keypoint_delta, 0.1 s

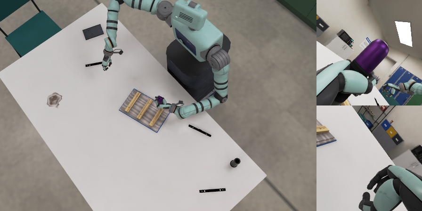R -427 1782 941, 0 100 0, -58 0 -82, 3, tips 15 28 90, 15 51 92, 6 37 62. L -89 1727 702, -48 -13 87, 86 13 50, 0, tips 31 -54 86, 16 -28 62, 5 -27 61. Base. Camera 1909, -4 94 34, 100 5 0

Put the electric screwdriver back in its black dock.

R500500499500501501500501501t500501500i500500500m500500500 L500503499499496500499497500t497490494i501490481m499490486 B500500500
